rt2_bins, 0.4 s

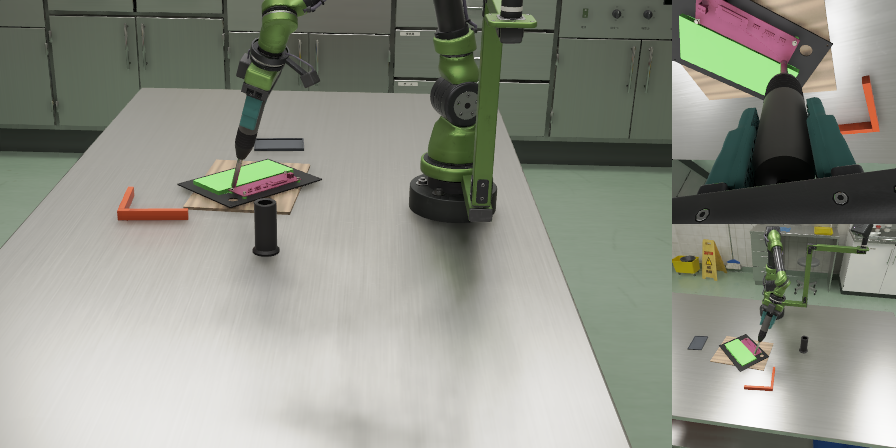R 385 41 190, 28 -31 -91, 19 95 -27, 37. Camera 156 1829 712, 4 -92 -38, -100 -4 1

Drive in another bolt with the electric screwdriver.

0 142 113 148 160 157 130 178
